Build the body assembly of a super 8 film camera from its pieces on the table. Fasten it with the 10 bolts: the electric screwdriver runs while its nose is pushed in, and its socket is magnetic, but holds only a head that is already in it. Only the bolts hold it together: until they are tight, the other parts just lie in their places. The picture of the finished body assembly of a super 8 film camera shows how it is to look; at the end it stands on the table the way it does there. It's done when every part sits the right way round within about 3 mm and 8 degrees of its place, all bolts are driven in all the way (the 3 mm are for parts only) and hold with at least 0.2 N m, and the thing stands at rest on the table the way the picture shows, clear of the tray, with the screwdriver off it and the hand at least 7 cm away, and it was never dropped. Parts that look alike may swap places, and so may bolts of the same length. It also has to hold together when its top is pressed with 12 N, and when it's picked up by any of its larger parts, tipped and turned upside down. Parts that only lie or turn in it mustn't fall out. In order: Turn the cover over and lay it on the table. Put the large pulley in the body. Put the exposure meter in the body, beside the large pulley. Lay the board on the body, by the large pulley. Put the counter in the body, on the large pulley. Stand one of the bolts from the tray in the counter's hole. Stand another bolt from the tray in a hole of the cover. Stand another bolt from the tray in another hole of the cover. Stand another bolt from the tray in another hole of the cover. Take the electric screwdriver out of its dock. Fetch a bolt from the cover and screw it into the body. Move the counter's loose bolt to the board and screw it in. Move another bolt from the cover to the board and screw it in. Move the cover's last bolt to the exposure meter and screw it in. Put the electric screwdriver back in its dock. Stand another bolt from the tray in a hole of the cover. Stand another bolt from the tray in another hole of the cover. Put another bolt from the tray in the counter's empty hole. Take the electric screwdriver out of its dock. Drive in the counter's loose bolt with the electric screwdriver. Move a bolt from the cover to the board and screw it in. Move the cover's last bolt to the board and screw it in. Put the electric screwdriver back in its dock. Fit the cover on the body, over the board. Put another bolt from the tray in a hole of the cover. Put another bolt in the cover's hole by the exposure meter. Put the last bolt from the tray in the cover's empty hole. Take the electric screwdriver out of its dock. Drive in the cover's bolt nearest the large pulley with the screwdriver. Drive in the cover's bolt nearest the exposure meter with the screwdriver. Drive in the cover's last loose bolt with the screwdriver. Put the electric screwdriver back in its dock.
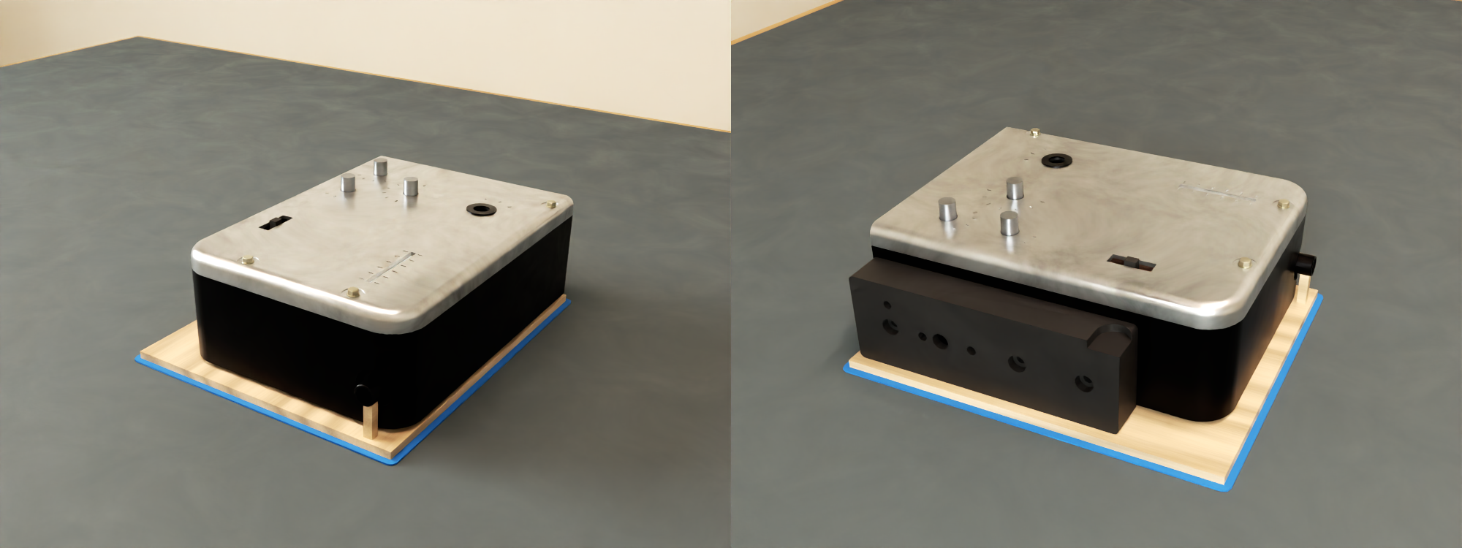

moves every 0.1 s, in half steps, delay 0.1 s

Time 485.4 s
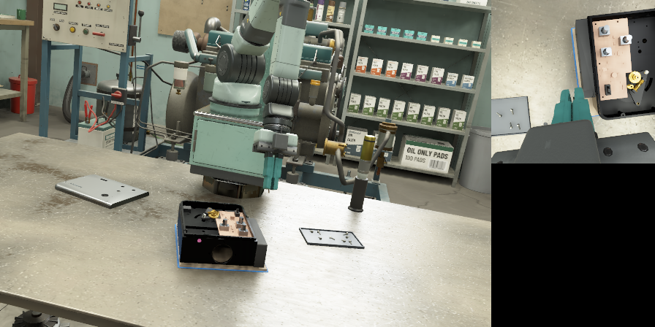C515 R524593535498594467402492483006e524462584

R392502488526522504500
R396502495527522503500
R396504500528522501500
R392504505528522501500
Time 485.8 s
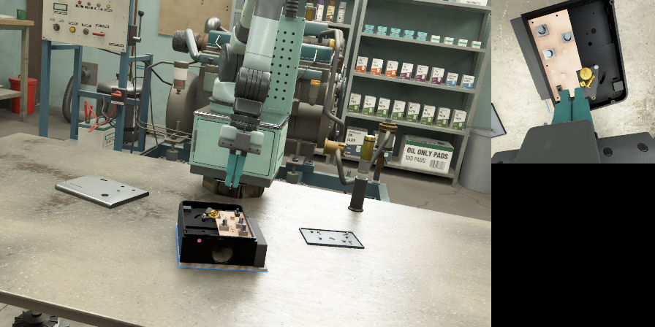C515 R501593533492599487400491498006e511464579

R391504511526522500500
R394502516525522497500
R394502521526522496500
R400508527526520494500
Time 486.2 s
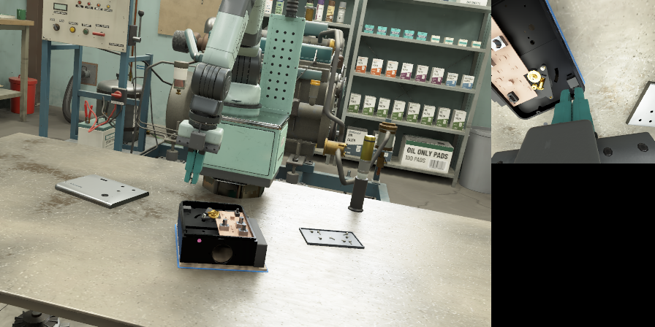C515 R478594536493599508401492512006e498469573

R400516532525520493500
R404524533523520492500
R407532537523518492500
R416540541521518491500
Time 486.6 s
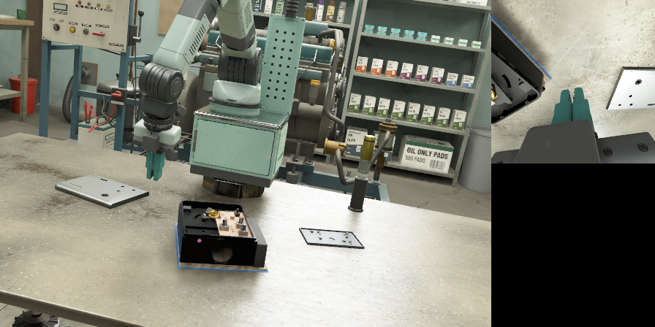C515 R454599543502596529404494527006e483479568

R418548546519518491500
R421552549519518491500
R425552549517518490500
R433550546515516489500
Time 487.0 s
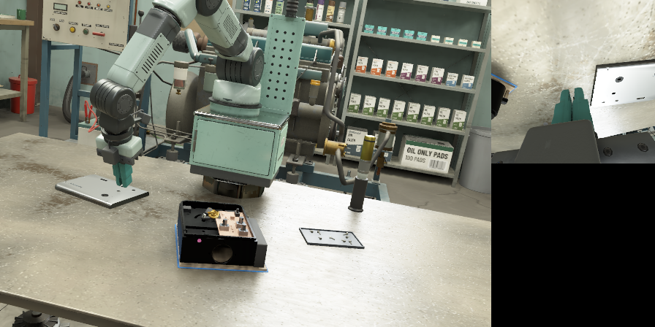C515 R439608552513591540408496538006e467493565

R441550543515514491500
R460544533509510493500
R472538525507506494500
R486524512
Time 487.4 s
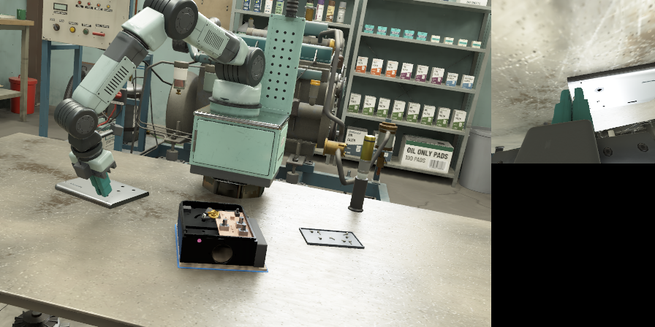C515 R428618561523585547411499546006e456506565

R494514504502502501500
R497506501
R500502500500500500500
hold
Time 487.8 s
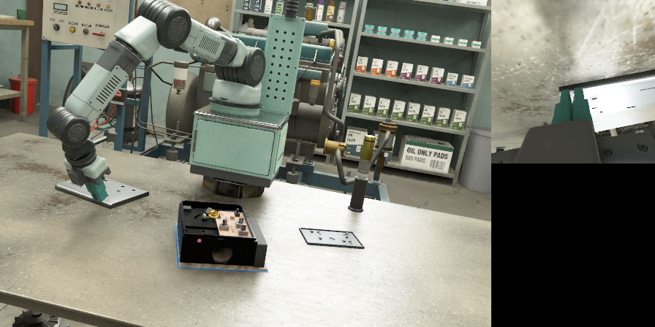C515 R427621562524585547412498547006e455508565

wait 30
R501502503
R501504503
R502506505
R503506508
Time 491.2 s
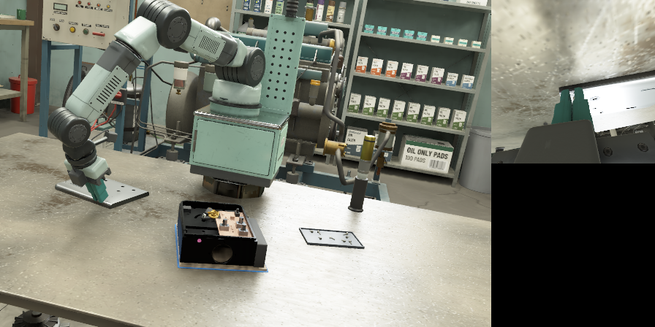C515 R427621562524585547412498547006e455509565

R505506509
R503508508
R502508505
R501506503
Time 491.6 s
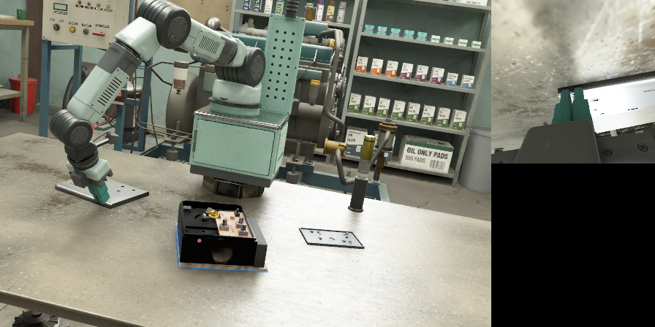C515 R428623564524585547412498547006e455509565

R501504503
R501504503
R500506500
R500500500
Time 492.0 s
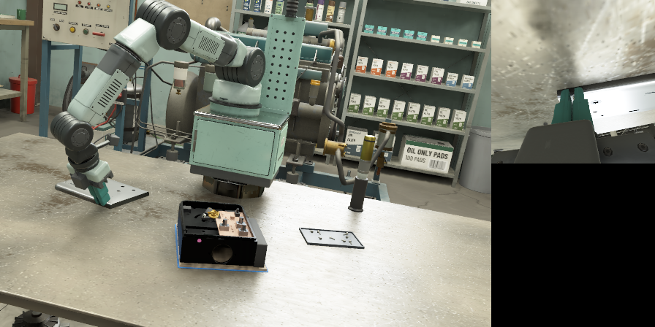C515 R428624564524585547412499547006e455509565

hold
hold
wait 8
R503502499
hold
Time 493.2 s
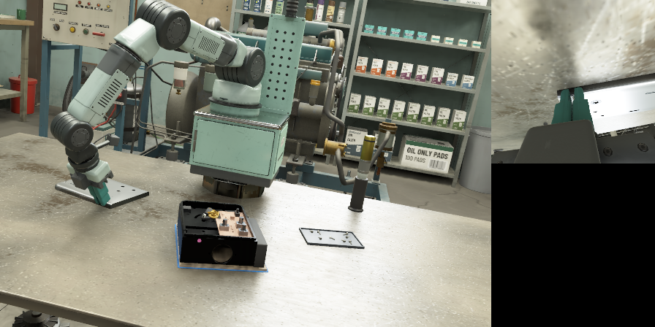C515 R428624564524585547412498547006e455509565

R502500501
R501500503
hold
R499500502
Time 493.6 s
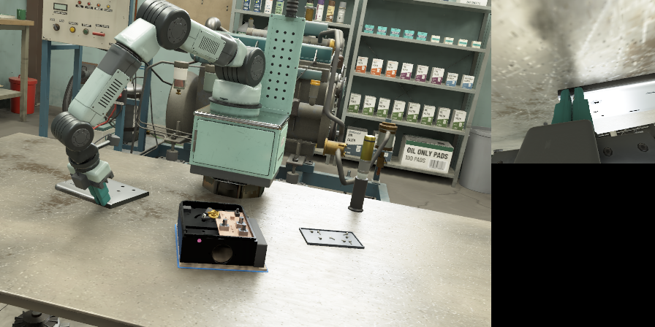C515 R428623564524585547412498547006e455509565

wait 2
R498500499
R499500497
hold
R501502498
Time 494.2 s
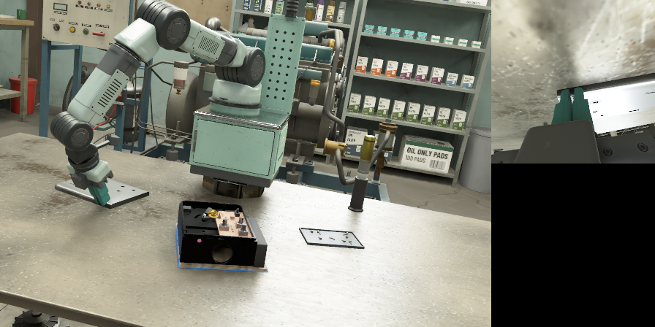C515 R428623564524585547412498547006e455509565

hold
R500504500
R500504500
hold
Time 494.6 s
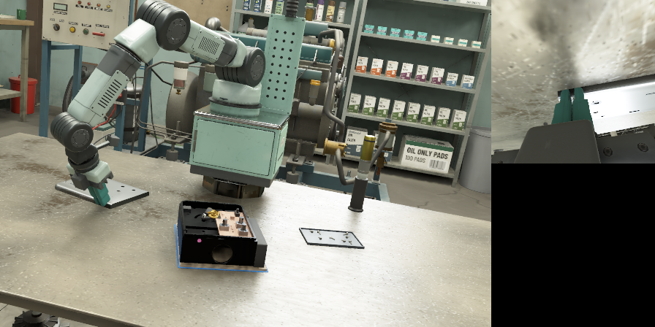C515 R428624564524585547412498547006e455510565

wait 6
R500500500500500500514
R500500500500500500504
hold
hold
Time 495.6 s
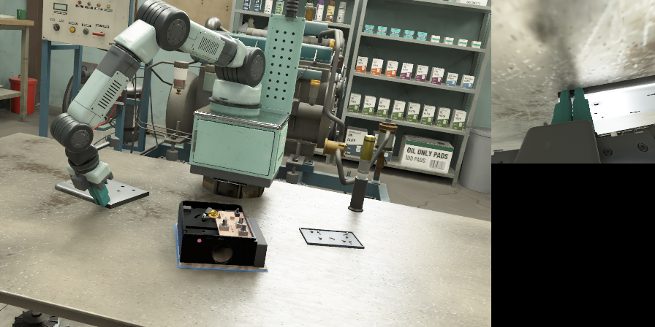C515 R428624564524585547412498547020e455510565

hold
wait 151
R500498500
R500492500
R502482496
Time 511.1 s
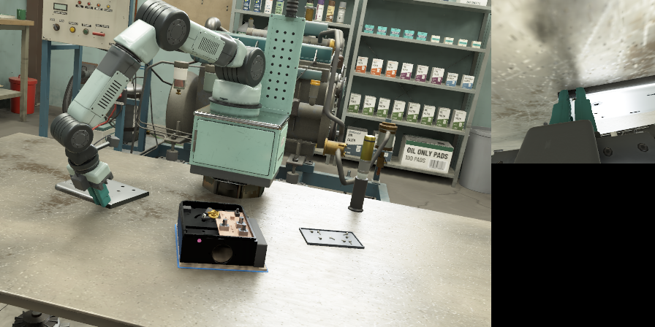C515 R428624564524585547412499547010e455509565

R503470493500498500500
R511460483497494501500
R523450471495490502500
R544450458490484504500
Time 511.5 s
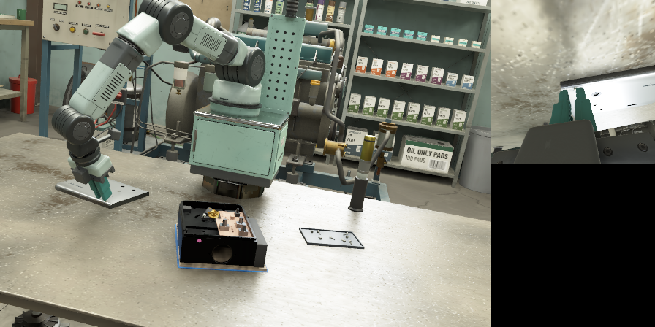C515 R431615560521586546410499543010e459502565

R563452448487478505500
R576454443485476505500
R580456442486474503500
R584456444486474503500
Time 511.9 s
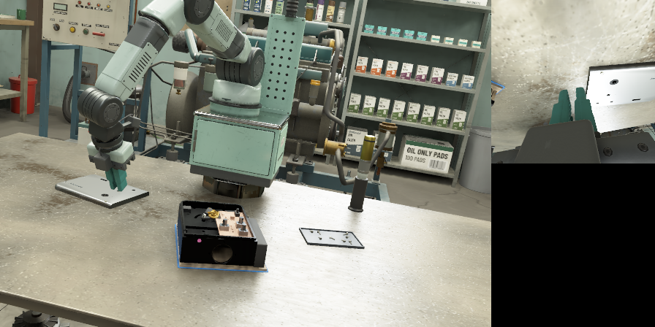C515 R446605549510591540404499527010e473488565

R582458450483474504500
R586466454483474504500
R595476455482472501504
R599488459483472499500
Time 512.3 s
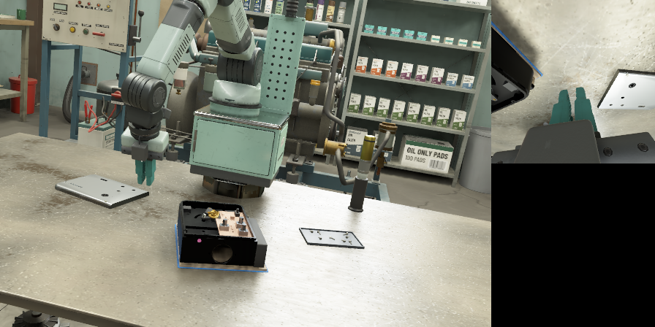C515 R465598538501596529400499507010e487478567

R600496464483472499500
R601500471483472499497
R607500477482470497500
R608500485482470497500
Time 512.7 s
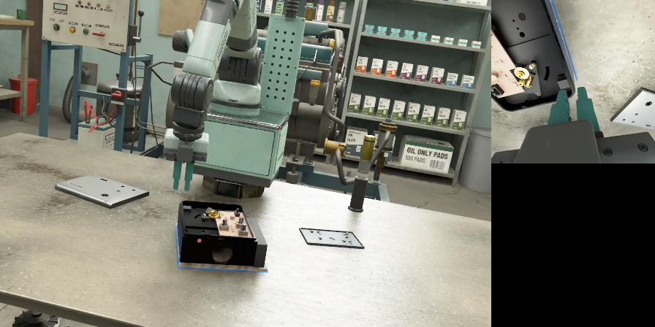C515 R487598532497599516401500486011e498473569

R613500489481470494500
R614500496481472494500
R612500501483472493500
R614500508483470493500
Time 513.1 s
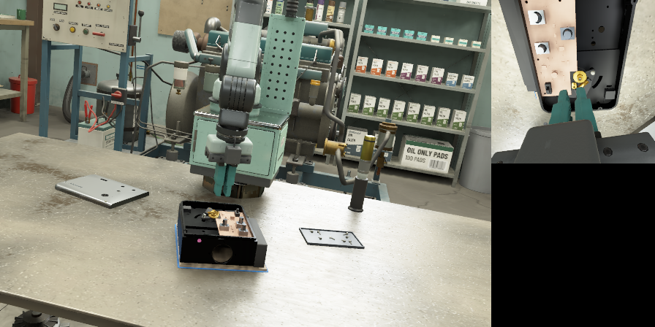C515 R512598531499600502407500464011e509470573

R610500511483470493504
R610504518484470491500
R606508522485472489500
R603518528486472488497
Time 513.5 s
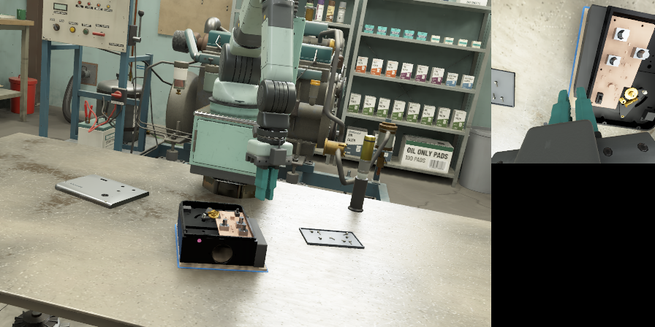C515 R532598534505600492415500447015e518468576

R600530531486472488500
R598540535488472488500
R594548539488474488500
R584550544488476488500
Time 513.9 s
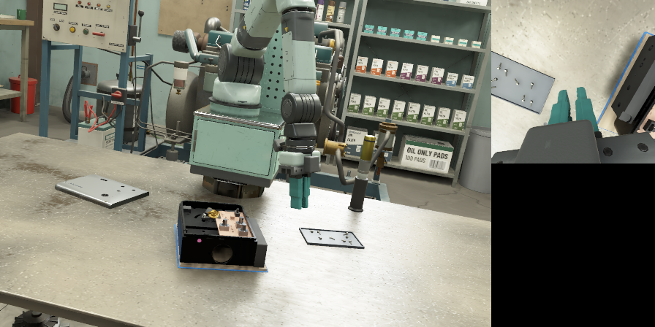C515 R554605541516598484428500431012e528473574

R583552550490474487500
R576544547492476488500
R567540543491480490500
R548528531492486492500
